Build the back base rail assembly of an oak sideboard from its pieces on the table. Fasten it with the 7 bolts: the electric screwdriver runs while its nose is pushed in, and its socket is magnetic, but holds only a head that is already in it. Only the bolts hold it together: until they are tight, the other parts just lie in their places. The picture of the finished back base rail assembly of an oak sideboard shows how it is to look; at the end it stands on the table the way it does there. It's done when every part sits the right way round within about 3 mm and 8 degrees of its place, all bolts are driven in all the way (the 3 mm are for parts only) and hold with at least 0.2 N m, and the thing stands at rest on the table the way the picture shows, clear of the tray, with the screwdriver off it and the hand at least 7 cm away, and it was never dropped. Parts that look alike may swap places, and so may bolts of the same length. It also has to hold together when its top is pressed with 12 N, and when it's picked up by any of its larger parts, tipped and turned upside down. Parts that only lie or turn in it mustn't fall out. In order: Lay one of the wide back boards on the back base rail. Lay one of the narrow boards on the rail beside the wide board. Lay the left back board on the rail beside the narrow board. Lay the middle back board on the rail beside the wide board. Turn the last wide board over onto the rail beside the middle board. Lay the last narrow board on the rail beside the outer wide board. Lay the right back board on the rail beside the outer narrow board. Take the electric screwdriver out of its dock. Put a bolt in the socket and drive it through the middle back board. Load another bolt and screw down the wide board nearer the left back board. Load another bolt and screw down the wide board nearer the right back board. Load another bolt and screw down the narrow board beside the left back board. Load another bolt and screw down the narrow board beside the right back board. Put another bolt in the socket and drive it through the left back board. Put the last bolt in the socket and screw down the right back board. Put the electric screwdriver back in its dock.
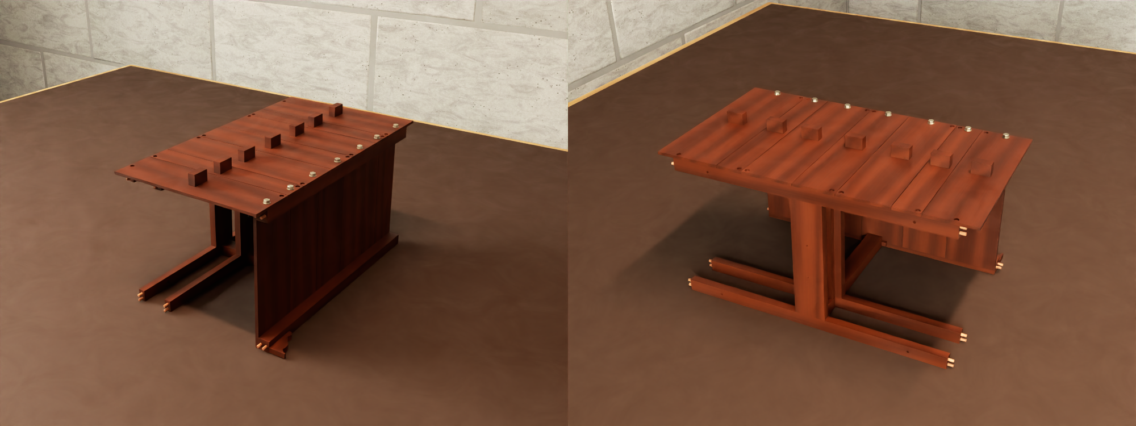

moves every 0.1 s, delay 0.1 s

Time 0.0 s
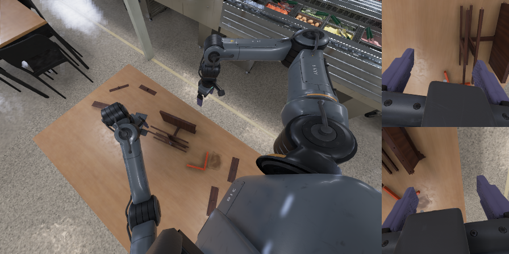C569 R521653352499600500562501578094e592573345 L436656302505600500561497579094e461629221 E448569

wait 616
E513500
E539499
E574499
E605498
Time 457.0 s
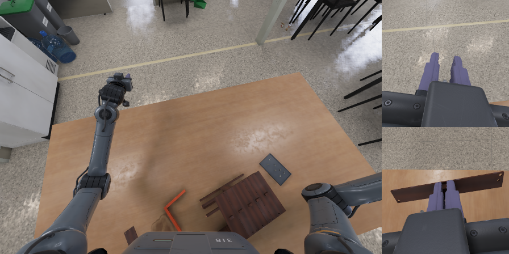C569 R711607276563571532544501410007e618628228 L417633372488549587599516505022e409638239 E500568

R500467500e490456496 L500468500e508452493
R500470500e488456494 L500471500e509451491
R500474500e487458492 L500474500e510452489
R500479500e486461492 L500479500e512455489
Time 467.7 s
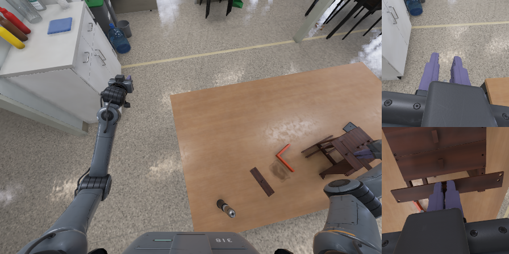C568 R707665278503600502544501410007e628615235 L416637375488548587599516505022e409639240 E500568

R496510500499500502500
R498505500
hold
hold
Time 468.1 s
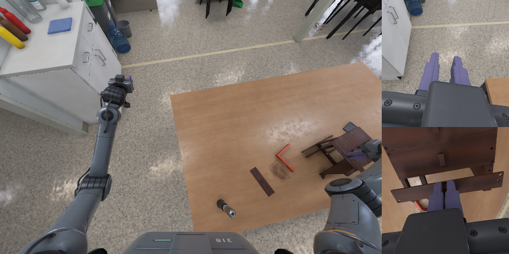C568 R706668278500600501544501410007e628615236 L416637375488548587599516505022e409639240 E500568

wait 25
R500501500
R500503500
R500506499
R500510499
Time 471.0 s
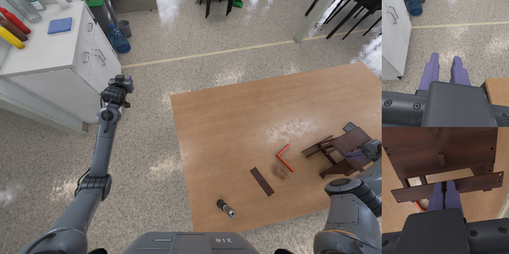C568 R706669278500600501544501410007e628615235 L416637375488548587599516505022e409639240 E500568

R500513499
R500513499
R500511499
R500507500
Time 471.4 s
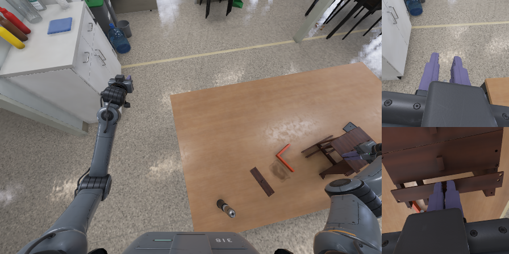C568 R706674278500600501544501410007e628615235 L416637375488548587599516505022e409639240 E500568

R500503500
hold
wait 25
R500501500
hold
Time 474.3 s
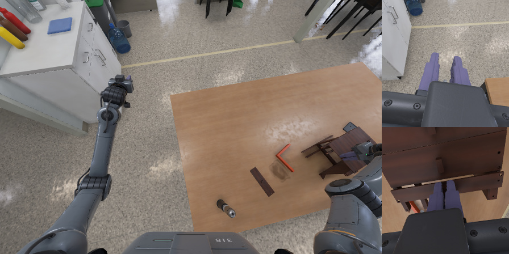C568 R706676278500600501544501410007e628615235 L416637375488548587599516505022e409639240 E500568

R500501500
R500501500
R500502500
R501502500
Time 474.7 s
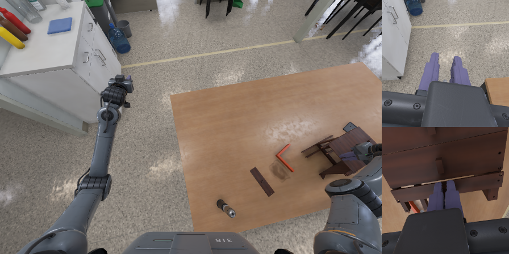C568 R706676278500600501544501410007e628615235 L416637375488548587599516505022e409639240 E500568

hold
R500501500
R500502500
R500503500
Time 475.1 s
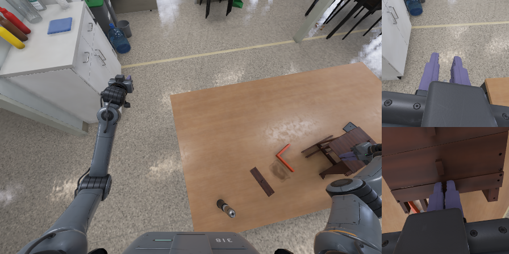C568 R706677278500600501544501410007e628615235 L416637375488548587599516505022e409639240 E500568

hold
hold
hold
hold
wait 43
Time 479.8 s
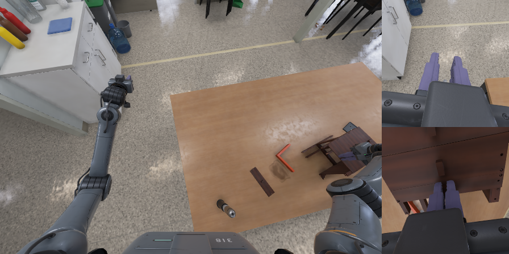C568 R706677278500600501544501410007e628614235 L416637375488548587599516505022e409639240 E500568

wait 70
R500502499500500500515
hold
hold
hold
hold
hold
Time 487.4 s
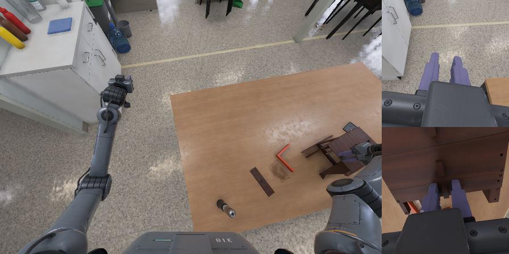C568 R706677278500600501544501410022e628614235 L416637375488548587599516505022e409639240 E500568

R499501499
R499498499
R500493499
R502486499500498498500
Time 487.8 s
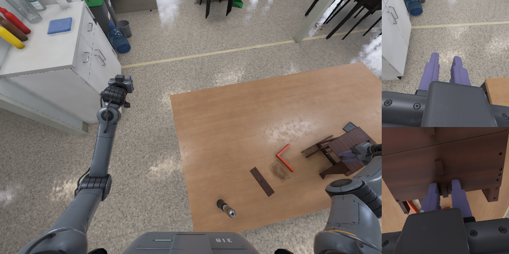C568 R706676277500600501544501410022e628615235 L416637375488548587599516505022e409639240 E500568

R504482497499497496500
R506483494497494494500
R509486492496491492500
R511489491495490490500
